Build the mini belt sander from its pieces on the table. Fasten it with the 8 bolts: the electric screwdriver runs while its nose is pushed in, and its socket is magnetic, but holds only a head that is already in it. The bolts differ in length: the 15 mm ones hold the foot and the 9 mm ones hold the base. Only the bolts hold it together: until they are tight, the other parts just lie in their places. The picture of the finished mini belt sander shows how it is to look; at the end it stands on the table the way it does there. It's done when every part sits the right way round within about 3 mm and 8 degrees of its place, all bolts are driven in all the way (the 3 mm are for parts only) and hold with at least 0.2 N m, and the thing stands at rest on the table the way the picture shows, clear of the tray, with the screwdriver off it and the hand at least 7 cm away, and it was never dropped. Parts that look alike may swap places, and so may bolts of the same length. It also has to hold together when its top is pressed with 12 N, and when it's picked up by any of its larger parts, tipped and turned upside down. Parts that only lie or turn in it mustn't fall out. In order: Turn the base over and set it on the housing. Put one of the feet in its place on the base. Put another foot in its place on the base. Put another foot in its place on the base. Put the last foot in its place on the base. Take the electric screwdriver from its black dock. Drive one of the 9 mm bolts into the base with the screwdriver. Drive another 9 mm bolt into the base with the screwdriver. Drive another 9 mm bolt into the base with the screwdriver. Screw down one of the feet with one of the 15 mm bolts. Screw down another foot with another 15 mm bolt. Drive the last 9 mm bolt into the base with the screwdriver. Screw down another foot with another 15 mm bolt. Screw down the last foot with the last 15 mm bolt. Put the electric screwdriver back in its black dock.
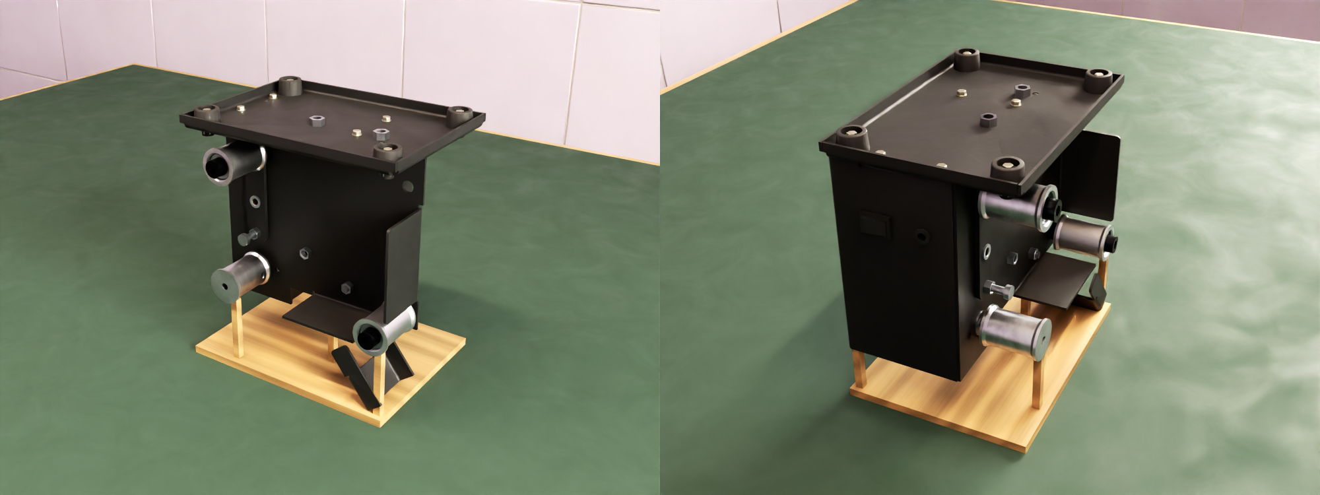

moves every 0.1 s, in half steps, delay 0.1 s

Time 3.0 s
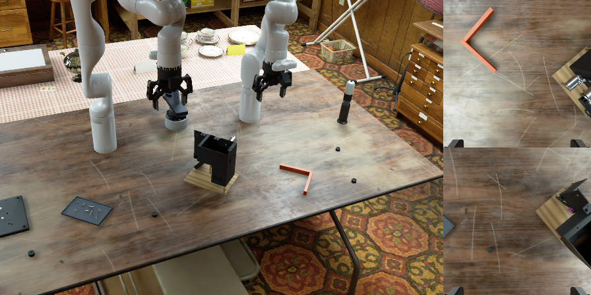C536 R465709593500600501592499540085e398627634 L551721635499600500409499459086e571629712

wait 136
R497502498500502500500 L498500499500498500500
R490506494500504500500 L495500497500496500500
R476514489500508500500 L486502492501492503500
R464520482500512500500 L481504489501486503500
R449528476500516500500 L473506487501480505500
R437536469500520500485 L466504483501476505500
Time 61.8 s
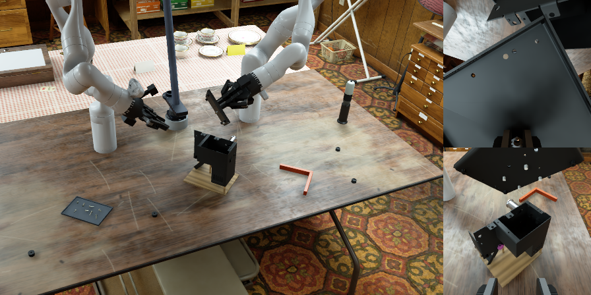C536 R457725590565570529540500408035e380629630 L505720615420549464551522417010e588637706

R464516475484500537500 L500516500478522462500
R463516476484498537500 L503514499481524461500
R461514476484500537500 L500514500481526461500
R462514474484500537500 L499516502482528462500
R464514475482500536500 L500516500482528462500
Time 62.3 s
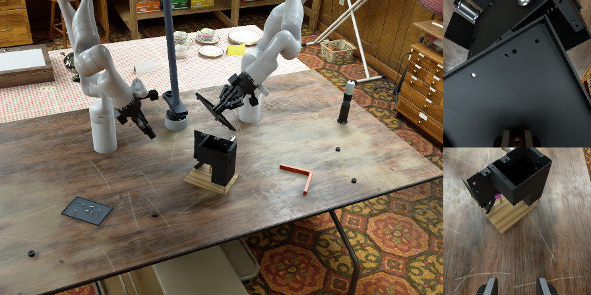C536 R447729583540590518540500408035e386627636 L505724615433568471532491406010e576632705

R464514475482498536500 L500514500484530463500
R464514475485500535500 L500514500486532464500
R467514477486500533500 L501516498488532465500
R470512480486500529500 L500514500489532466500
R476510486489500524500 L499514502491534467500
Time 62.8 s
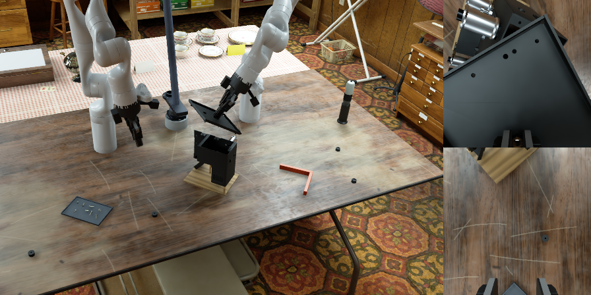C536 R437733577512599505540499408035e390626637 L505728614451584479498474403010e567631700

R481508489491500520500 L499514502493536468500
R488506493494498515500 L500516500494538469500
R491504495497498510500 L500514500494538469500
L501516503496538470500
R500502500 L499516502498540471500
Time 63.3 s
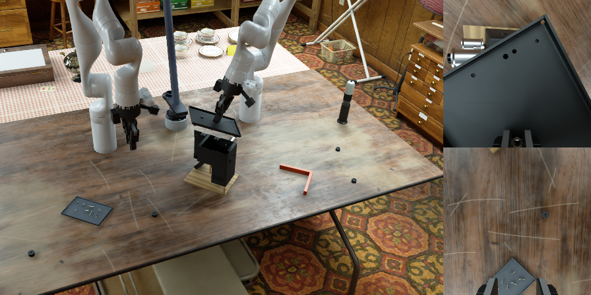C536 R434734575501600500540499408035e392627636 L504733614470595488459476412010e562632691

L499516502501542473500
L499518502504540472500
L501520503503538474500
L499520502503534479500
L499524502503528483500
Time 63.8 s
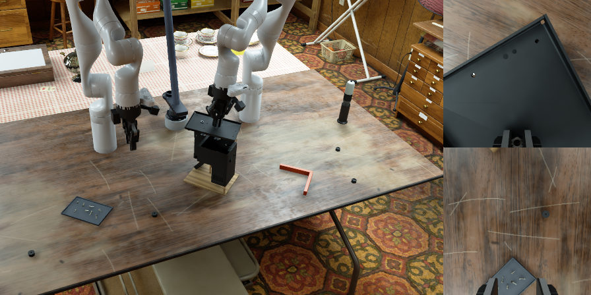C536 R434734575501600500540499408035e392627636 L504738615491600497427491432010e556637679

L500526500503522486500
L500526500503516490500
L501524498501510494500
L499522502
L499516502
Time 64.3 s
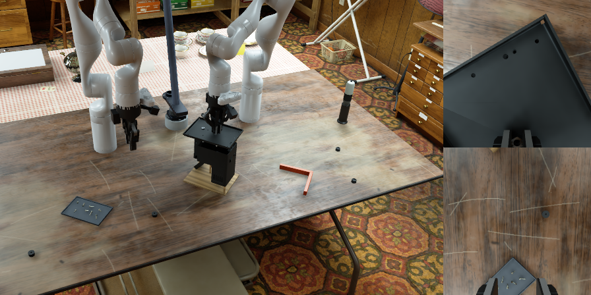C536 R434734575501600500540499408035e392627636 L504745615499600500418499442010e553640672

L499510502
L500506500
hold
hold
hold
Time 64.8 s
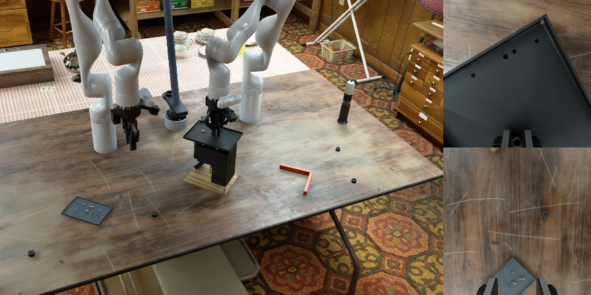C536 R434734575501600500540499408035e392627636 L503747615499600500418499442010e553641672

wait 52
L500498500
L500500500
L500502500
L500504500
L500506500
L500506500
L500504500
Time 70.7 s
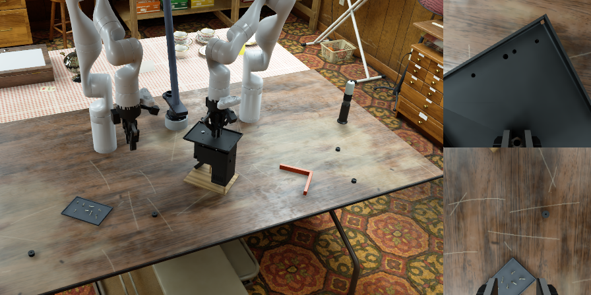C536 R434734575501600500540499408035e392627636 L503749615499600500418499442010e553641671

L500502500
L500502500
L500502500
L500502500
L499502502
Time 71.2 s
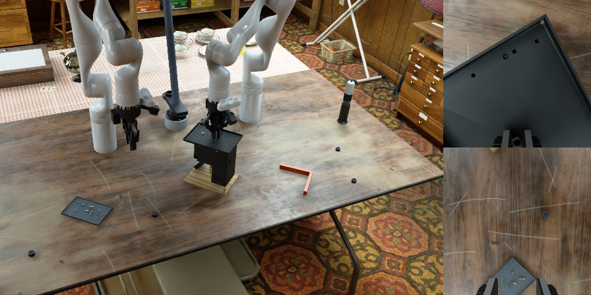C536 R434734575501600500540499408035e392627636 L503750615499600500418499442010e553641671

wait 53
L499506502500500500516
hold
hold
hold
L504504500
hold
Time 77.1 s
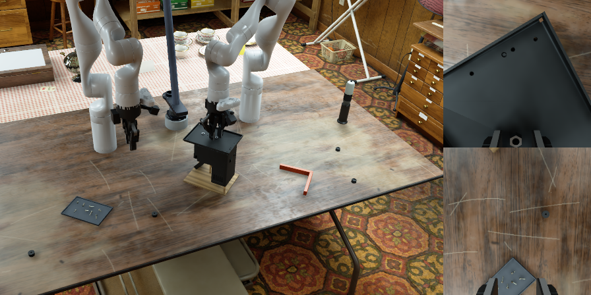C536 R434734575501600500540499408035e392627636 L503750615499600500418499442026e553641671

hold
R499496502
R499494502
R501492498 L503500499
R504496498 L503496499
R507506495 L504486500
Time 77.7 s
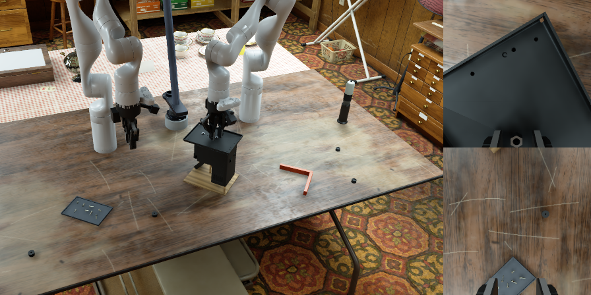C536 R434733575501600500540499408035e392627636 L503750615499600500418499442026e553641671

R511520493500502500500 L504478500500498500500
R516538488 L512472502500494500500
R520554486 L522472506500488500500
R522576482 L534468510500482500500
R525590480500502500500 L542470515500476500509
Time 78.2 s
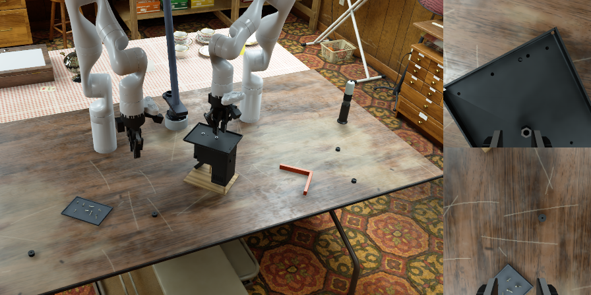C536 R439744571501600500539500408035e395629627 L508743616499600500423499436026e555638676

R529598477 L557476517500468500500
R533600478498502499500 L566482517500464500500
R532600479 L571488520502462501500
R531598481 L570490522502462501500
R528588484498502499500 L573492525500460500500
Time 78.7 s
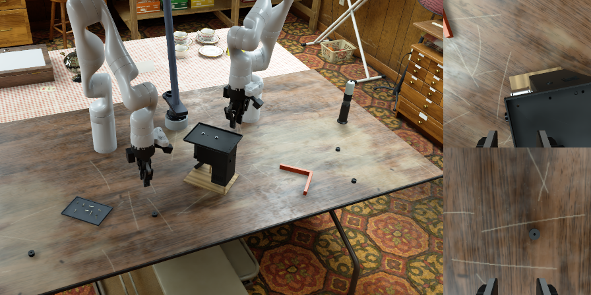C536 R446770566501600501538500407035e403639607 L525738621499600499447499415035e558633689

R524578486 L573492525500460500500
R519564488 L573492525501460498500
R516552488 L572494523501460498500
R510534490 L571494524500460500500
R506520494 L574492524500460500500
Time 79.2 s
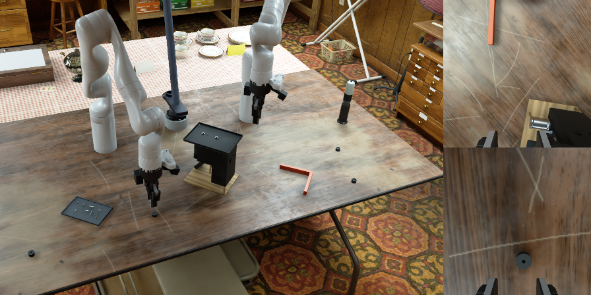C536 R451786563501600500537500407035e411647597 L544736628499600499481499402035e559629701

R502508497 L574492524502460501500
L572492523502460501500
L572492523500460500500
L570490522500462500500
L568492522500464500500
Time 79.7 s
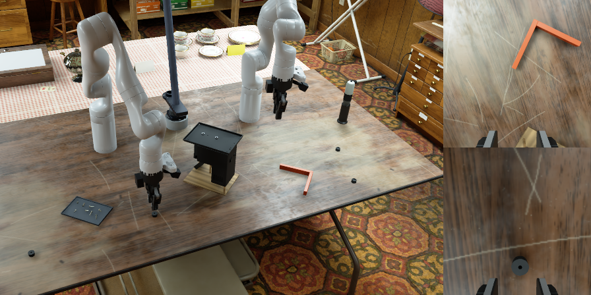C536 R451787562501600500537500407035e411648596 L563734634499600499517499401035e559627708

L563494519501466498500
L551496515501472498500
L540496511500478500500
L527496509500486500500
L515498506500492500500
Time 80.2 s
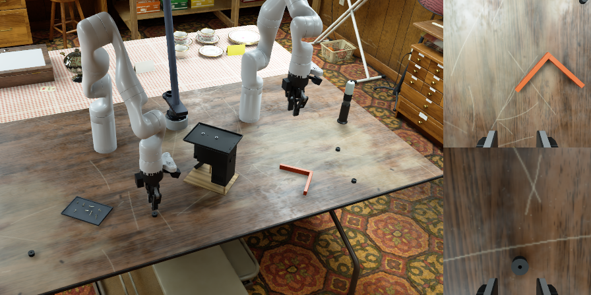C536 R451787562501600500537499407035e411648596 L576733638500600499539499408035e559627711

L507500504
L503500502501498498500
hold
L498500499500500500500
hold
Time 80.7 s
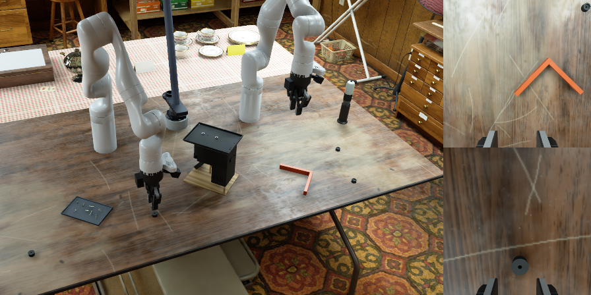C536 R451787562501600500537499407035e411648596 L577733638500600499541499409035e559627711

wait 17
R500504500
R500508500
R500516500
R503522499
R503528499
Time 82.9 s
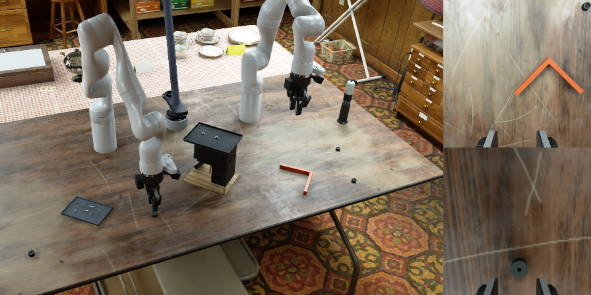C536 R452790562501600500537500407035e412649595 L577733638500600499541499409035e559627711

R503528499
R500524500
R500520500
R500514500
R500508500
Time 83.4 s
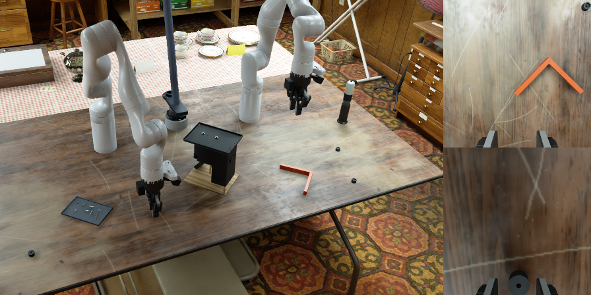C536 R452796562501600500537500407035e415652592 L577733638500600499541499409035e559627711

hold
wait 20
R500500500500500500466
hold
hold
hold
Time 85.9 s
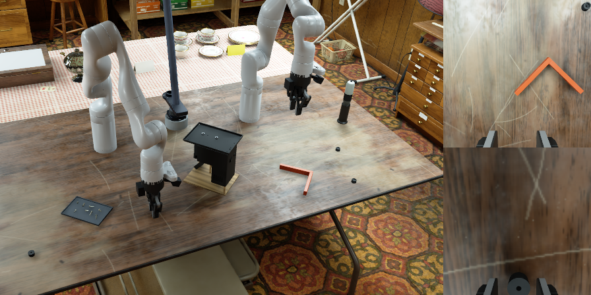C536 R452796562501600500537499407029e415652592 L577733638500600499541499409035e559627711

hold
hold
R500498500 L498500499
R501496498 L495500497498500503500
R503488499 L489498496498500508500
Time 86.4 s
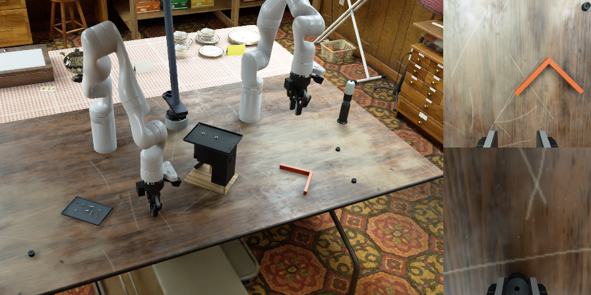C536 R452796562501600500537499407019e415652592 L576733638499600498541499409035e560627711

R503482502501500498500 L483498493495500513500
R505472507503500495500 L472496489492500518500
R507466511505500491500 L464496486489500524500
R515460518507500483500 L456492484486500529500
R521456524510500478500 L451492481485500535500
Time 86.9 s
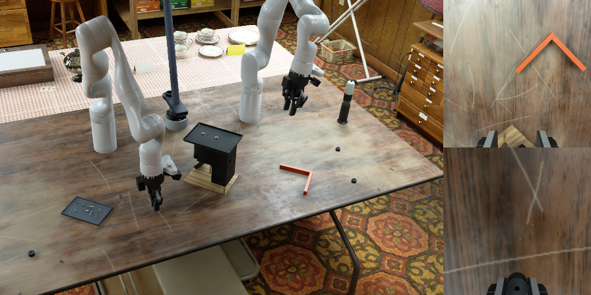C536 R454788564508600503537500407019e408649594 L568732635482598491541499409035e561626713

R525452528513500473500 L449492480484500537500
R532448532515500469500 L449494480484500537500
R535446536517500466500 L448492482484500537500
R534446538516498463500 L448492482483500538500
R534446538517500462500 L449492480483500538500
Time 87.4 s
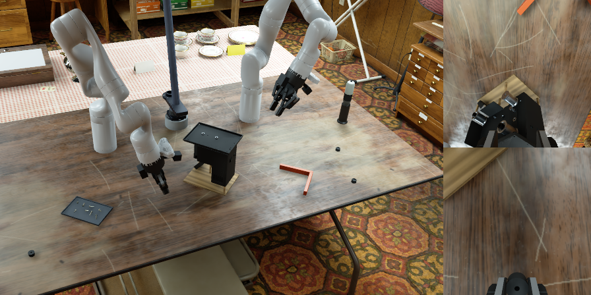C536 R462775573533593514538500407019e388646595 L555730630452585478541499409035e566627714

R535446536517500462500 L449492480483500538500
R536444539519498463500 L448492482483500538500
R535444540519498463500 L448496482483498538500
R536444539517500462500 L448496482483498538500
R537446537517500462500 L450496483484500537500
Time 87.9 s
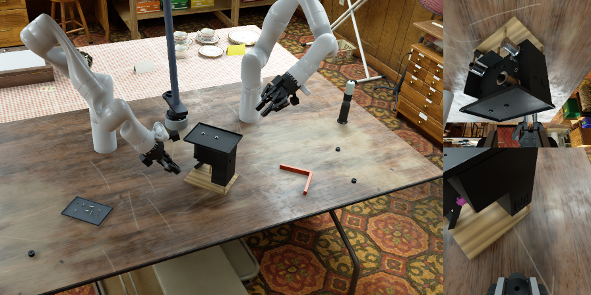C536 R472760583561575526538501408019e367653592 L541729625428561467542499409035e579632711

R537446537517498462500 L450496483484500537500
R535446536517498462500 L451496481483500538500
R534446538517500462500 L451498481483500538500
R533446539517500462500 L450498483484500537500
R533444539516500463500 L450498483484498537500
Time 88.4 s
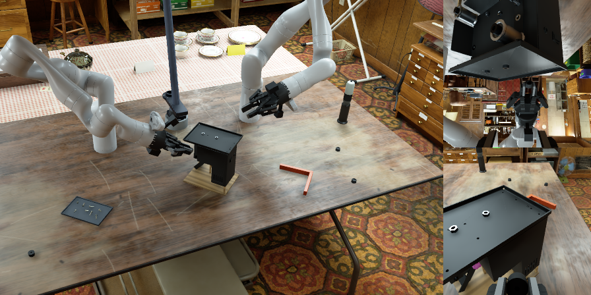C536 R481746593580547536540502408019e350670584 L528728620413529460541500409035e599644704

R534444538516500463500 L449496485486498533500
R534446538516500463500 L451498486486498529500
R534452538516500463500 L452496487489500524500
R535458536514500467500 L461500487492500518500e546568459
R534464533512500470500 L467500488495500513500
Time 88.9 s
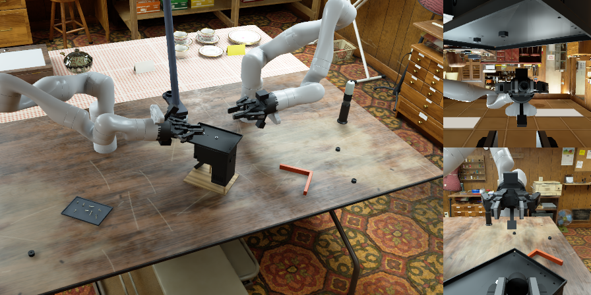C536 R490733603590516540540502409019e342698573 L516727616409504458542500409035e616663692

R533470530509500475500 L478502490496500507500
R534478526508500482500 L485498494498500503500
R531484522507500488500 L493500496
R526492519
R520496514
